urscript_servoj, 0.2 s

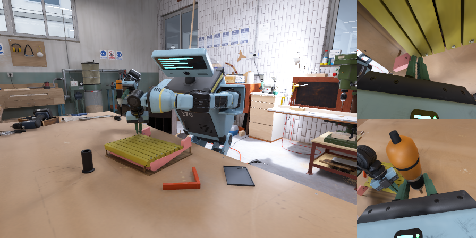R joints 97 54 -23 134 -114 93 40, 513 -246 1025, 78 28 -57, 33 -94 -1, 35. L joints 129 1 -89 67 -65 84 110, 513 -100 846, -29 -29 -91, 71 -71 0, 6. Torso joints 267. Base. Camera 1240 719 1153, -78 -59 -22, -60 80 0
servoj([1.7003, 0.9503, -0.4048, 2.3474, -1.9899, 1.6265, 0.7009]) # right
rq_move(175) # right
servoj([2.2485, 0.0203, -1.5497, 1.1693, -1.1330, 1.4608, 1.9205]) # left
rq_move(241) # left
set_torso([0.267])
set_base([0.000, 0.000, 0.0000])

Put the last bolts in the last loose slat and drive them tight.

servoj([1.7018, 0.9504, -0.4038, 2.3482, -1.9892, 1.6271, 0.7016]) # right
rq_move(255) # right
servoj([2.2457, 0.0204, -1.5515, 1.1700, -1.1352, 1.4579, 1.9200]) # left
rq_move(255) # left
